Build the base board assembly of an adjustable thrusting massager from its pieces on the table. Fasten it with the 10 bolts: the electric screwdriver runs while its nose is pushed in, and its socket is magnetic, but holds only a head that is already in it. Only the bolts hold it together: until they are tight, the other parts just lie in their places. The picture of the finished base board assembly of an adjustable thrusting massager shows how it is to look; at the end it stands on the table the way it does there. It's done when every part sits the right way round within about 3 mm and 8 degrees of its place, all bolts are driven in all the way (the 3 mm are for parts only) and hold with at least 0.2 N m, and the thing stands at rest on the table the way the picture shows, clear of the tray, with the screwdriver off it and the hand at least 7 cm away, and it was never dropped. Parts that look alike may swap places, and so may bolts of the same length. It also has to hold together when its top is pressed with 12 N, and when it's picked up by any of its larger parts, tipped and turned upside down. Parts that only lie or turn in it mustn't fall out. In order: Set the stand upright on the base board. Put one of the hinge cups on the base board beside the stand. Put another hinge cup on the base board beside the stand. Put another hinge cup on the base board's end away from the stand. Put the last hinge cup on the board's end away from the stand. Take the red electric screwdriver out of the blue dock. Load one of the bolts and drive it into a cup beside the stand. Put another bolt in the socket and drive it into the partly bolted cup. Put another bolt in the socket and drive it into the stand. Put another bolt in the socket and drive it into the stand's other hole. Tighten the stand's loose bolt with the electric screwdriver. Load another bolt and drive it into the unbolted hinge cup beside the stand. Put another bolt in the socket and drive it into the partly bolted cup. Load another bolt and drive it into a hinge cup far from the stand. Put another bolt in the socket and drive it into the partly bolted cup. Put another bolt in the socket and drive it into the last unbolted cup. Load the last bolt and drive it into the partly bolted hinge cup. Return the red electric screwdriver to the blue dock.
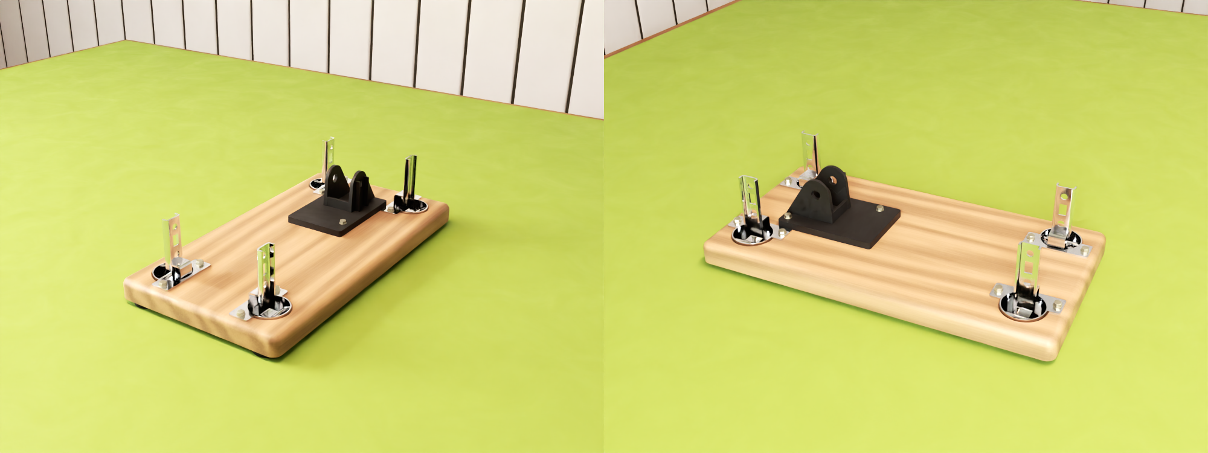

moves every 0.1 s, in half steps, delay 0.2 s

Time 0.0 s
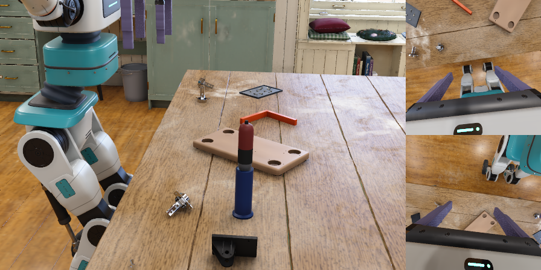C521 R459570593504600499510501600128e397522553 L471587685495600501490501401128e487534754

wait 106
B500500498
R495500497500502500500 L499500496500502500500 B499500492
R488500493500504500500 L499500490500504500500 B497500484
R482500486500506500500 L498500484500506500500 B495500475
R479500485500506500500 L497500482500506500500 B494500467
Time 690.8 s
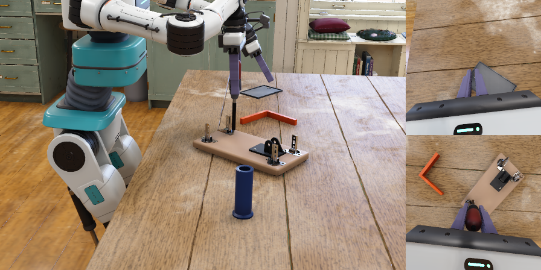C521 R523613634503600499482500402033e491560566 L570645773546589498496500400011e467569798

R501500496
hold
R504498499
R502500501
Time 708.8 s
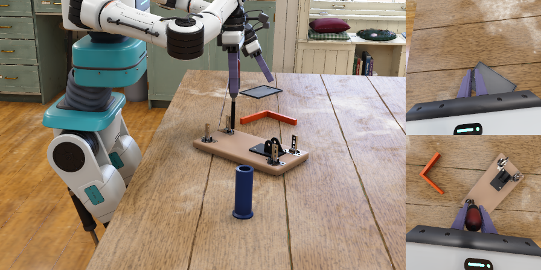C521 R523612633503600500483500402033e491562566 L570645773545589498496500400011e467569798

hold
hold
hold
hold
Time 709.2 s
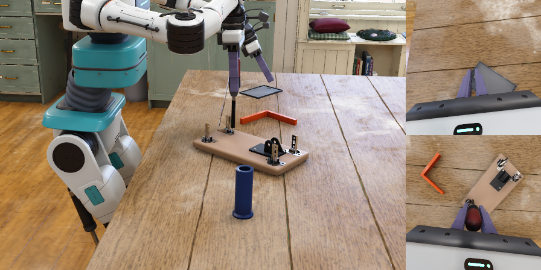C521 R523611634503600500483500402033e491560566 L570645773546589498496500400011e467569798

hold
hold
hold
hold
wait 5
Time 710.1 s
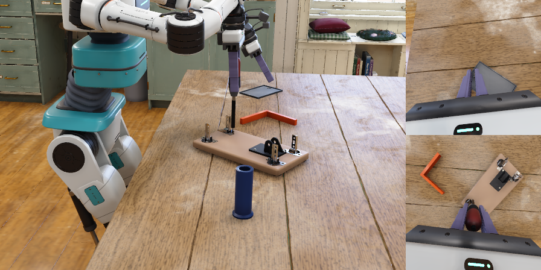C521 R523611633503600500483500402033e491560566 L570645773546589498496500400011e467569798

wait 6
R498502501
R498506499499502498500
R501506498
R504504501
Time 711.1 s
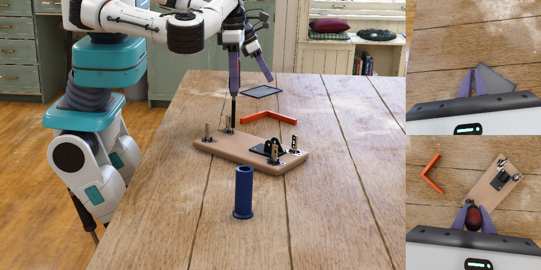C521 R523612634503600500483500402033e491560566 L570645773546589498496500400011e467569798

R503502503
R497500505
R495500503
R494500500
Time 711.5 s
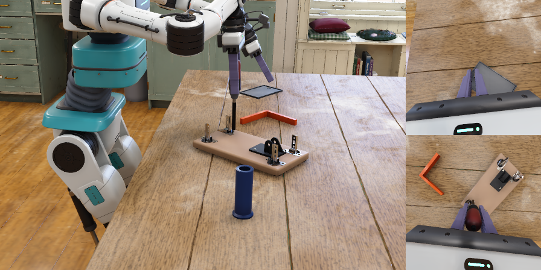C521 R523613634503600500482500402033e491561566 L570645773545589498496500400011e467569798

R495500495
R498500492
R502500493
R505500497
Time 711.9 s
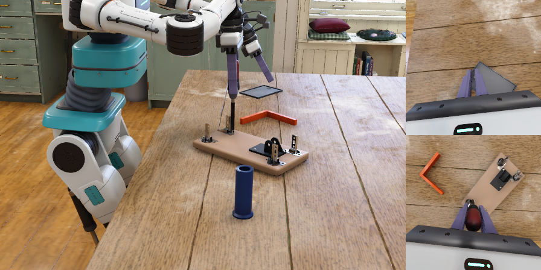C521 R522613634504600500482500402033e490561565 L570645773546589498496500400011e467569798

R504500501
R503500503
R502500506
hold
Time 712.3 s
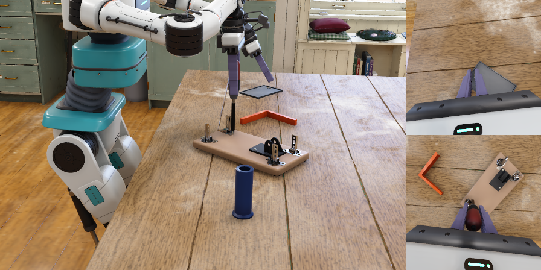C521 R523613633503600500482500402033e490561565 L570645773546589498496500400011e467569798

R497498503
hold
R498500499
R497500497
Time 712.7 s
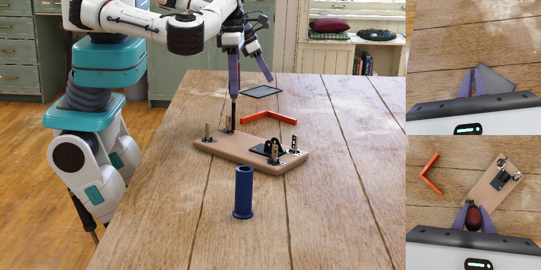C521 R523613634503600499482500402033e491561566 L570645773545589498496500400011e467569798

R499500496
R503500495
R504500499
hold
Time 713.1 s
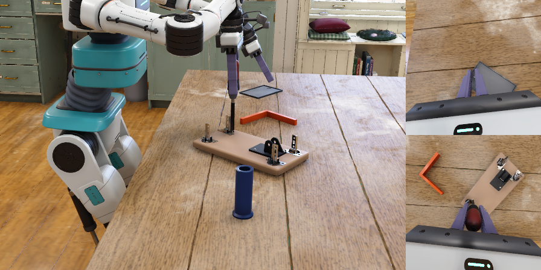C521 R522613633504600500482501402033e490561565 L570645773546589498496500400011e467569798

R503500503
R501498504
hold
R498500501
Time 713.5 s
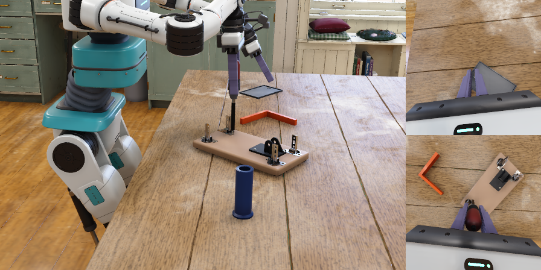C521 R523613633503600499482500402033e490561566 L570645773546589498496500400011e467569798

R498500499
R498500499
R499500498
R501500498
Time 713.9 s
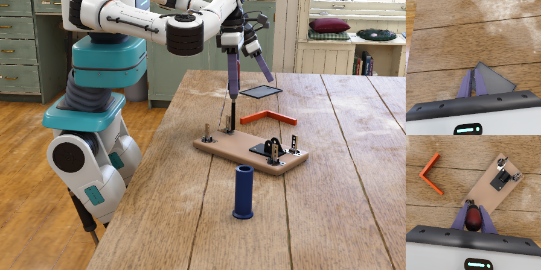C521 R523613634504600500482500402033e490561565 L570645773546589498496500400011e467569798

R506500498
R509500502
R503498505
R498498507
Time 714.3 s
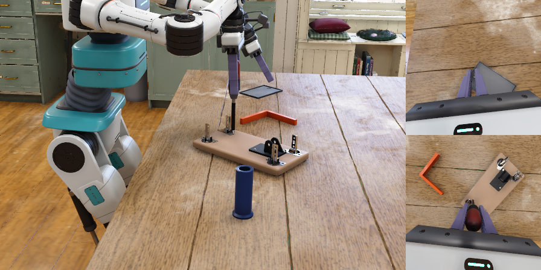C521 R523613633503600500482501402033e490561565 L570645773546589498496500400011e467569798

R495500503
R494500500
R495500495
R498500494
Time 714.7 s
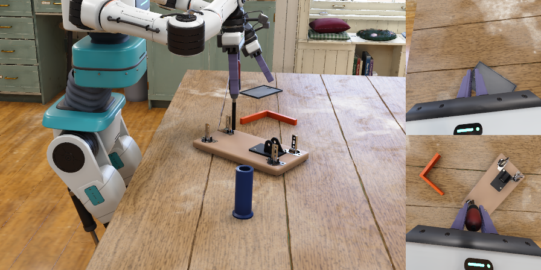C521 R523613634504600499482500402033e491561566 L570645773545589498496500400011e467569798

R502500493
R505500497
hold
R503500503
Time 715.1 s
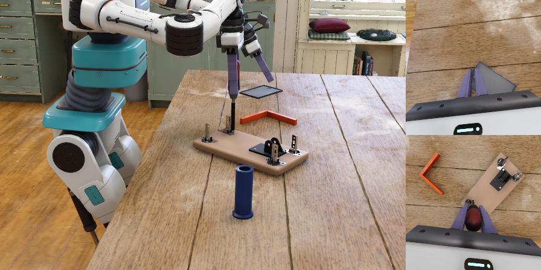C521 R523613633503600500482501402033e490561565 L570645773546589498496500400011e467569798

R502498506
hold
R497500503
hold
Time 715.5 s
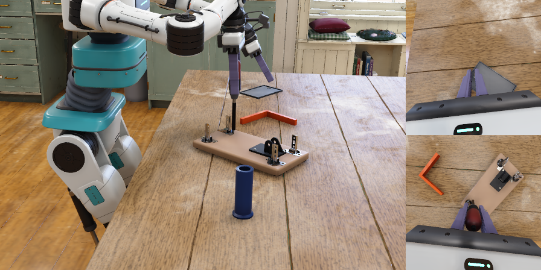C521 R523613634503600499482500402033e491561566 L570645773546589498496500400011e467569798

R496500499
R497500497
R499500496
R501500498
